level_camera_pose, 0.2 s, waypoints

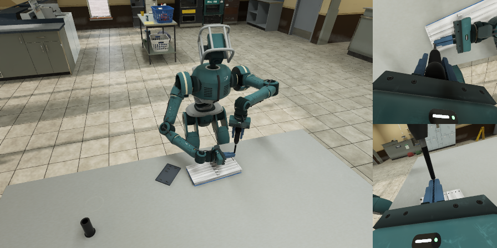R 278 906 983, 95 16 27, 28 0 -96, 2. L 288 766 988, 0 100 0, -97 0 24, 35. Base. Camera 999, 0 57 82, 100 0 0
R570726496595516527528500404002 L572692497500600500403500524035 B500500500

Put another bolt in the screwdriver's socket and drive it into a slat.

R570725496595514527528500404000 L572692497500600500403500524000
